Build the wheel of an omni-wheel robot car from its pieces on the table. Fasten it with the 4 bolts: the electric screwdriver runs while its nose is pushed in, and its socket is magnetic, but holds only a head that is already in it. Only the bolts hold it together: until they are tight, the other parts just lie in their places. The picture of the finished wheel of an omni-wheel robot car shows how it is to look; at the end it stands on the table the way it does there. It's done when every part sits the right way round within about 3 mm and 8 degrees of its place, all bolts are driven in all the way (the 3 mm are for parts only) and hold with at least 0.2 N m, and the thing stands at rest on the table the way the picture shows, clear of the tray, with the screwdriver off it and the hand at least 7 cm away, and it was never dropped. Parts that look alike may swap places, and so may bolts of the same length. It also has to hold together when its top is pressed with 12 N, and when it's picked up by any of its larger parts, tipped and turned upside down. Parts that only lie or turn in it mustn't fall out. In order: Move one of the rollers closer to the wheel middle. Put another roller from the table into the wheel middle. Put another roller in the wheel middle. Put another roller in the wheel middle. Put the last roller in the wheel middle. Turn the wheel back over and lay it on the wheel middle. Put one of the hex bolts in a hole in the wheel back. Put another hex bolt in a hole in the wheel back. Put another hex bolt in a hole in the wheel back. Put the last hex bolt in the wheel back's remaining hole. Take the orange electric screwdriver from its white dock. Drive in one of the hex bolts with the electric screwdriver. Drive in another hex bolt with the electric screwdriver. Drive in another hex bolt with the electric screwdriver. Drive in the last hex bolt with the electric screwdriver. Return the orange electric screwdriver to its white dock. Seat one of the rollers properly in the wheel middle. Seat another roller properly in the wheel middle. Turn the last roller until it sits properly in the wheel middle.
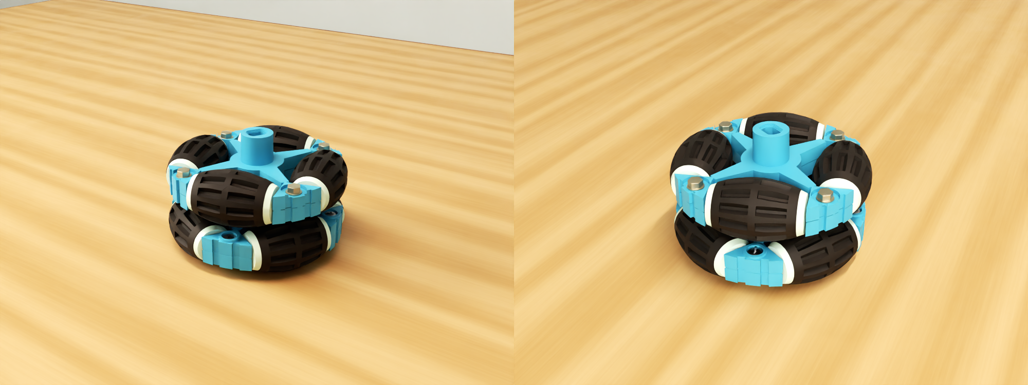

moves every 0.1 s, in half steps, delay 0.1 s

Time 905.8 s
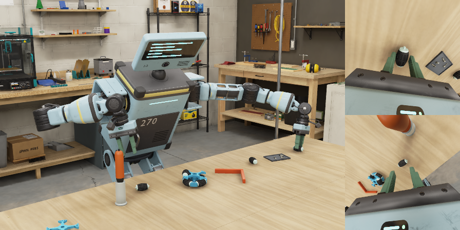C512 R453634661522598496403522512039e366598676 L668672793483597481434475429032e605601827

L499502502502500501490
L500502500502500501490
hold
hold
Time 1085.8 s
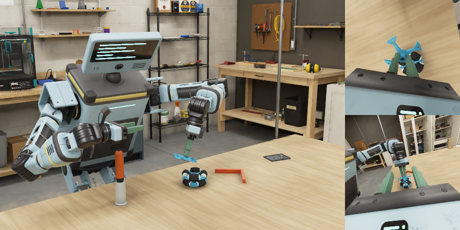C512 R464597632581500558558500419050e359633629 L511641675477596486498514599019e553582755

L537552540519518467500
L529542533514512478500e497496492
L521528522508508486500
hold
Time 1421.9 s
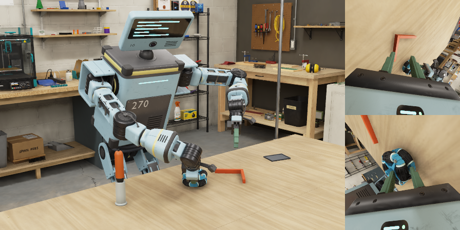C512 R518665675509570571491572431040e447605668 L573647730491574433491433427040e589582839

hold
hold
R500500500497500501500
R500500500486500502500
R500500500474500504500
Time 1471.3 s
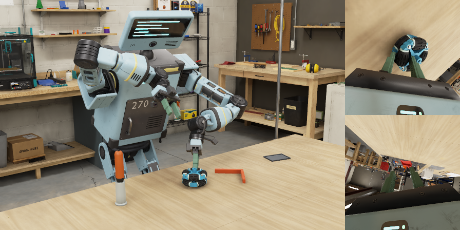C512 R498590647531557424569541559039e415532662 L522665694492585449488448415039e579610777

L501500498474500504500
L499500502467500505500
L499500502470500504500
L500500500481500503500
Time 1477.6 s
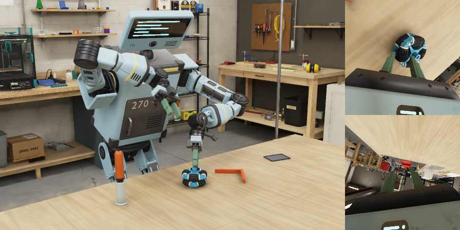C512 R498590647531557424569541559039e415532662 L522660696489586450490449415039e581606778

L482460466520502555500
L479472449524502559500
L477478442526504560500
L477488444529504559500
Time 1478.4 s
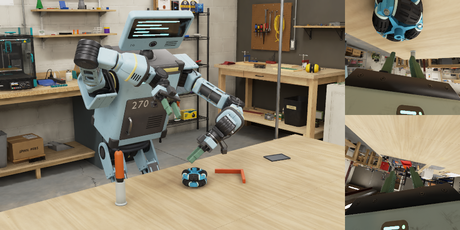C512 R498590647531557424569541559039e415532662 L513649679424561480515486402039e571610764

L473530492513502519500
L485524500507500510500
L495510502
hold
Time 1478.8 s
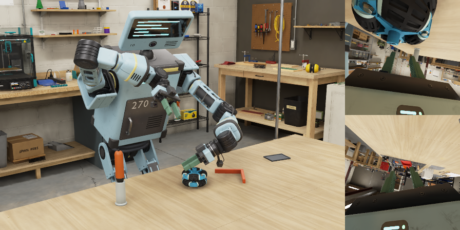C512 R498590647531557424569541559039e415532662 L508654676413549489513500401039e562615757

hold
hold
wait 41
L503496499499502497504
L512482499498502495500
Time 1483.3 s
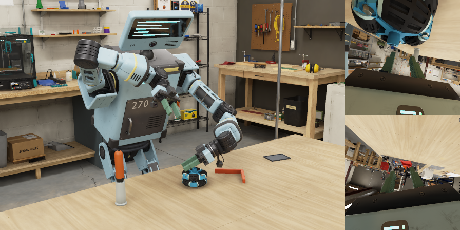C512 R498590647531557424569541559039e415532662 L508655676414549489513500401039e562615757

L518468504496504489500
L523460517491508481500
L525458533488512468503e552452521
L524460550485516459500
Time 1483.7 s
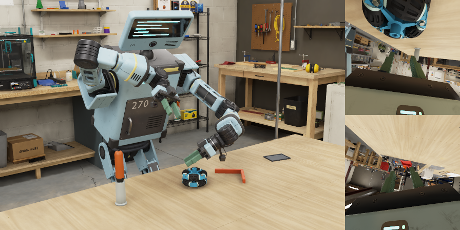C512 R498590647531557424569541559039e415532662 L511649677418556490509495401043e566611759

L520464559483522453504
L518470565484526452500
L514472567487528451503
L514472567489530449500
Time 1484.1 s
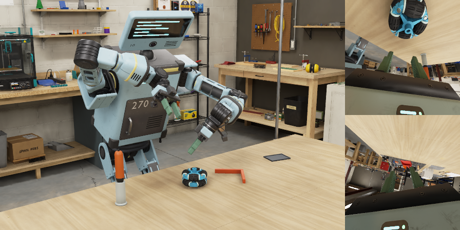C512 R498590647531557424569541559039e415532662 L516641690440580492490483402050e578598765

L514472567492532448503
L516472568495532452500e511436496
L515472566500530456503
L514472558502526461500
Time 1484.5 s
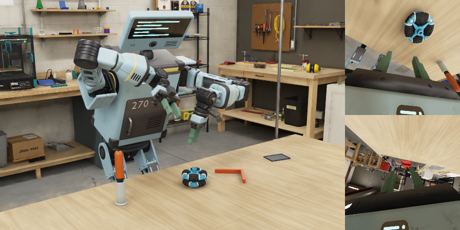C512 R498590647531557424569541559039e415532662 L519634705473596496461486409056e582585766

L508476552502520470500
L506480542503514479500
L504486530504510486500
hold
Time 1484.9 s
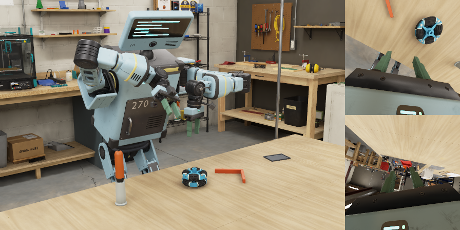C512 R498590647531557424569541559039e415532662 L521629716496600499445497416059e582576765

L500498504501502498504
L500500500500500500500
L500500500500500500497
hold
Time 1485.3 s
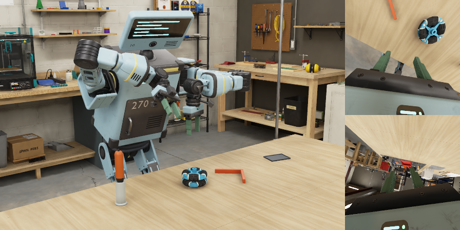C512 R498590647531557424569541559039e415532662 L522628718499600500443500418063e582575765

hold
hold
hold
hold
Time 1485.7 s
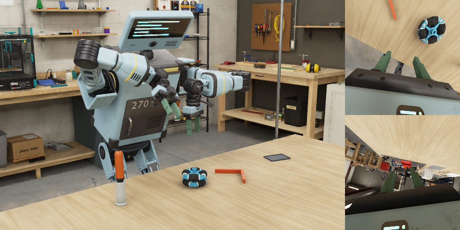C512 R498590647531557424569541559039e415532662 L521628718499600500443500418060e582575765

hold
hold
hold
hold
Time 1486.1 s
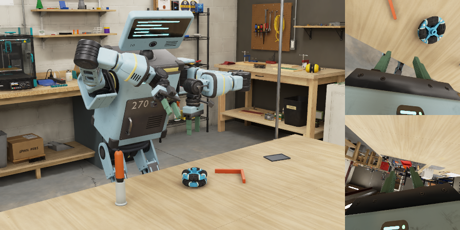C512 R498590647531557424569541559039e415532662 L521628718499600500443500418060e582575765

done
